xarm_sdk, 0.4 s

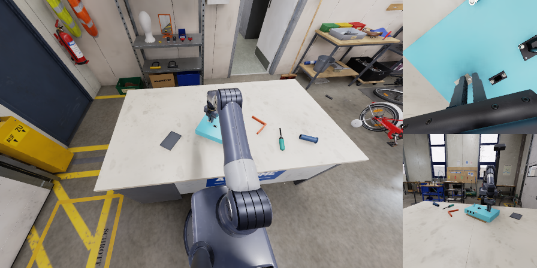R 685 3 80, -1 0 -100, -74 -67 1, 12. Base. Head -6 54. Camera 15 146 843, 58 -6 -81, -10 -99 0
arm.set_servo_cartesian([684.9, 3.1, 80.1, 179.7, 0.3, -48.0])
arm.set_gripper_position(95)
base.move(0.0, 0.0, 0.0)
head.move(-5.9, 53.9)

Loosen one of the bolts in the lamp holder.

arm.set_servo_cartesian([685.7, 2.5, 79.1, 179.7, 0.3, -48.0])
arm.set_gripper_position(2)
